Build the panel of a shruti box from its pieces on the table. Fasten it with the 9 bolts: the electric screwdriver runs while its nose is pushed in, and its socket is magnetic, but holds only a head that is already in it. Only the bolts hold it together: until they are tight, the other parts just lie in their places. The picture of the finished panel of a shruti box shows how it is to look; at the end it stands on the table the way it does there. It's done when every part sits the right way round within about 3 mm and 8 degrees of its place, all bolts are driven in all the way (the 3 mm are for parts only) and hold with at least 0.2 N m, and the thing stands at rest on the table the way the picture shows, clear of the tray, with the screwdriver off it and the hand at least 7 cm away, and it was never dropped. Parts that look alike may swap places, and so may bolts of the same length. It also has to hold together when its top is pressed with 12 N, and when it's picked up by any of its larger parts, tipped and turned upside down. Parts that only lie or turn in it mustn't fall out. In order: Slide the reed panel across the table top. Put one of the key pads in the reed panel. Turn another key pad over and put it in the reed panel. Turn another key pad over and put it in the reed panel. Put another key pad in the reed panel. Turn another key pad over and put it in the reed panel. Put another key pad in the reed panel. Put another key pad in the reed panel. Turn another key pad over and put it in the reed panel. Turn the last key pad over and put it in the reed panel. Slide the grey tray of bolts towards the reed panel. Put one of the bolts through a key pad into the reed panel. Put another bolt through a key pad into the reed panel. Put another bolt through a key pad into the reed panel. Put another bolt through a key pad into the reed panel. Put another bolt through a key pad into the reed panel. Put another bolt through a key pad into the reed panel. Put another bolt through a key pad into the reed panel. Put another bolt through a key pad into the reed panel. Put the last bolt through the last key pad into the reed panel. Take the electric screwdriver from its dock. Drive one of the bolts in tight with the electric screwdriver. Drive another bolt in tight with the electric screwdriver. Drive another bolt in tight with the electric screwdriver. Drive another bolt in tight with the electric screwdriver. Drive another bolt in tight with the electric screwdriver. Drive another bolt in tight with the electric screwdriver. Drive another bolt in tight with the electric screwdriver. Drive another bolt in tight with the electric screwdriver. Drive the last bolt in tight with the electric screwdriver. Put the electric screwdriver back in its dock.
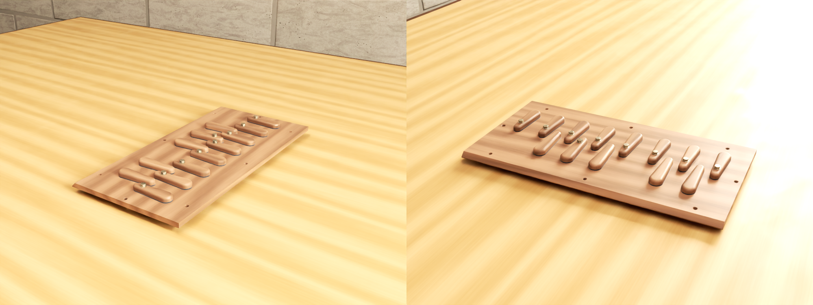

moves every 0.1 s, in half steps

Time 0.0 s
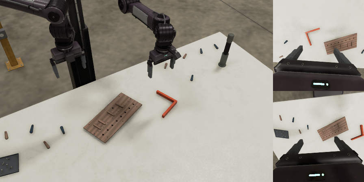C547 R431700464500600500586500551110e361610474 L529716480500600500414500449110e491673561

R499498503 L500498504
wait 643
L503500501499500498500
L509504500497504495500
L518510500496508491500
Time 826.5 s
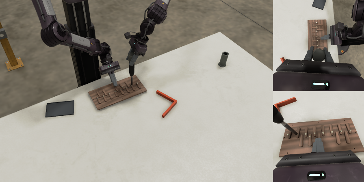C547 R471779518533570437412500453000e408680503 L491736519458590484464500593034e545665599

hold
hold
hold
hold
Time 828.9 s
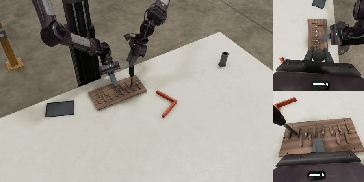C547 R471779518533570437412500453000e408680503 L491738519459590484464500593034e545666598

hold
L496508502
hold
L496508502
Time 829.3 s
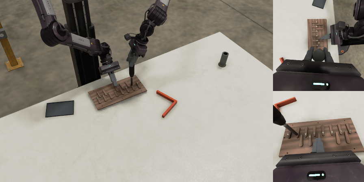C547 R471779518533570437412500453000e408680503 L491738519459590484464500593034e544668599

hold
L496510502
hold
hold
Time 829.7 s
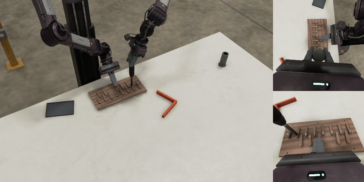C547 R471779518533570437412500453000e408680503 L491738519459590484464500593034e544668599

hold
hold
hold
L498508501
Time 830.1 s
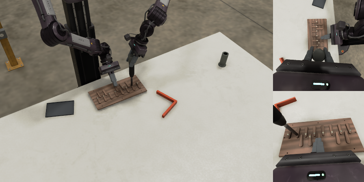C547 R471779518533570437412500453000e408680503 L491738519459590484464500593034e544668599

hold
L496508502
hold
L496508502
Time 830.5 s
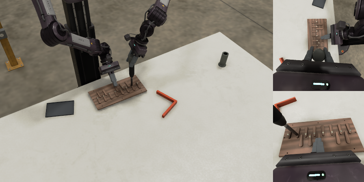C547 R471779518533570437412500453000e408680503 L491738519459590484464500593034e544668599

hold
hold
L496510502
hold
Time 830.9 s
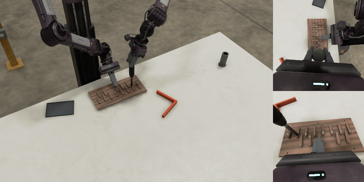C547 R471779518533570437412500453000e408680503 L491739519459590484464500593034e544668599

L496508502
hold
hold
hold
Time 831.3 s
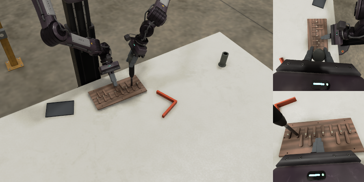C547 R471779518533570437412500453000e408680503 L491739519459590484464500593034e544668599

hold
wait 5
Le486524509
hold
L498506501
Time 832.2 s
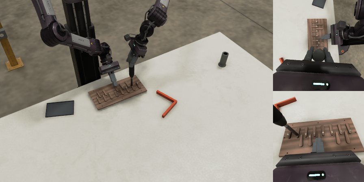C547 R471779518533570437412500453000e408680503 L491739519459590484464500593034e542671599

L498498501
L498488501e509486500
L496478502e514476498
L502472504
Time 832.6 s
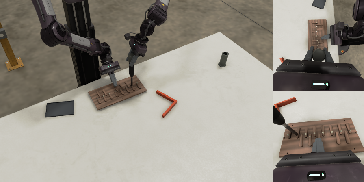C547 R471779518533570437412500453000e408680503 L491736519458589484464500593034e544668599

R496506500 L520478515500500500500
L535490521
R496508500 L535498521
L525500515
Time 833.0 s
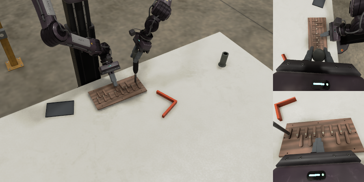C547 R471779518533570437412500453000e408679503 L497734523458589484464500593034e546665604

L512500506
L503498501
hold
hold
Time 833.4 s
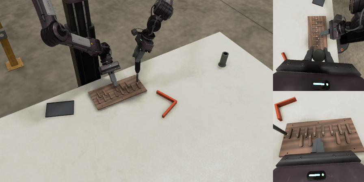C547 R471779518533570437412500453000e408679503 L499734524458589484464500593034e547664605

hold
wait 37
L497502499
L496504497
L495504498
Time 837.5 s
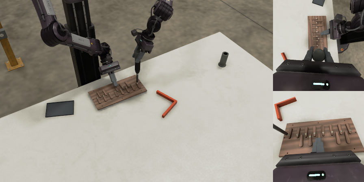C547 R471779518533570437412500453000e408679503 L499735523458589484464500593034e546665605

L496502500
L498500501
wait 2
R496506500
hold
R496508500
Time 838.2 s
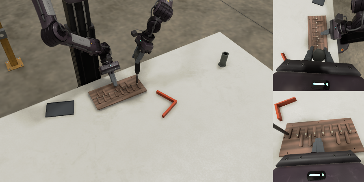C547 R471779518533570437412500453000e408679503 L499735523458589484464500593034e546665605

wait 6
R496506500
hold
hold
R496508500 L497498499
hold
L498500501
hold
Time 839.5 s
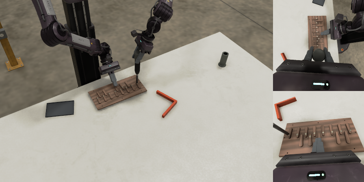C547 R471779518533570437412500453000e408679503 L499736523458589484464500593034e546665604

L497500504
hold
hold
hold
R496506500
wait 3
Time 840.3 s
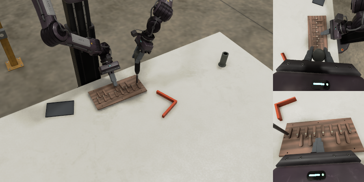C547 R471779518533570437412500453000e408679503 L499736523458589484464500593034e546665605

hold
R496508497
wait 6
L498502501
L498504501
L498506501
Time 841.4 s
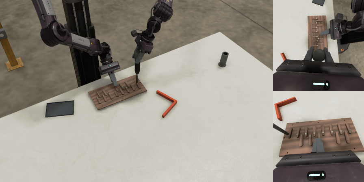C547 R471779518533570437412500453000e408679503 L499736523458589484464500593034e546665605

L496506502
L496506502
L498506501
hold
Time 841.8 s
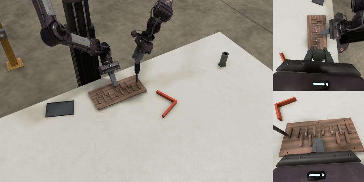C547 R471779518533570437412500453000e408679503 L499736524458590485464499593034e546665605

L498506496
hold
R496506497
L498504501
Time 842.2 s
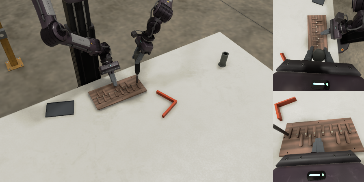C547 R471779518533570437412500453000e408679503 L499737524458589484464500593034e546665605

L498506501
hold
R496508497 L497506499
hold
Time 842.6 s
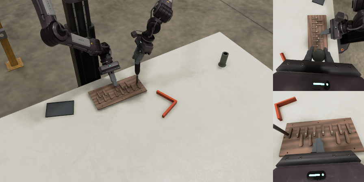C547 R471779518533570437412500453000e408679503 L499737523458589484464500593034e546665605

hold
hold
hold
hold
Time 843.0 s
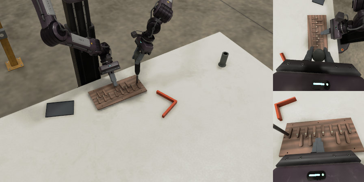C547 R471779518533570437412500453000e408679503 L499737523458589484464500593034e546665605

Le492514502
hold
L496506502
hold
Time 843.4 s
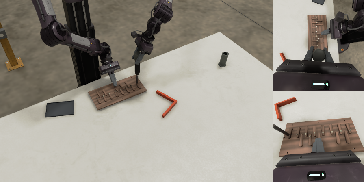C547 R471779518533570437412500453000e408679503 L499737523458589484464500593034e545667605

hold
L498506501
hold
L497506499
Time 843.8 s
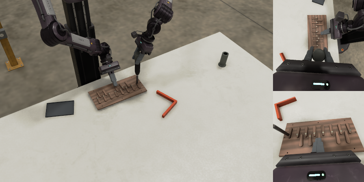C547 R471779518533570437412500453000e408679503 L499738523458589484464500593034e545667605

L496506500500500500500
L496506502
L496506502
hold
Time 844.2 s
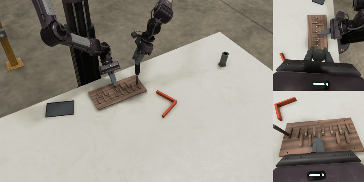C547 R471779518533570437412500453000e408679503 L499738524458589484464500593034e545667605

hold
L496506500
hold
L498506501
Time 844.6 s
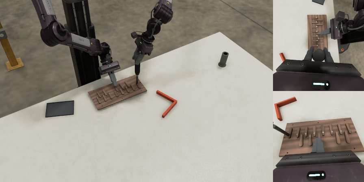C547 R471779518533570437412500453000e408679503 L499738523458589484464500593034e545667605

hold
hold
L496506500
hold
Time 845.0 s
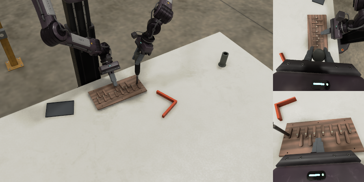C547 R471779518533570437412500453000e408679503 L499738523458589484464500593034e545667605

hold
L496506502
hold
hold
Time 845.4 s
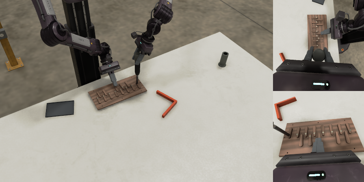C547 R471779518533570437412500453000e408679503 L499738524458589484464500593034e545667605

hold
L497506499
hold
hold
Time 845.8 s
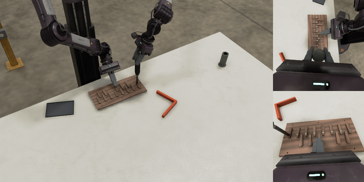C547 R471779518533570437412500453000e408679503 L499739523458589484463500593035e545667605

L496506502
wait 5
L498508501
hold
L496506502
hold
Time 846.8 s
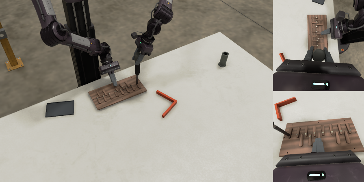C547 R471779518533570437412500453000e408679503 L499739523458589484464500593035e545667605

hold
hold
hold
L498508501
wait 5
Le484526503
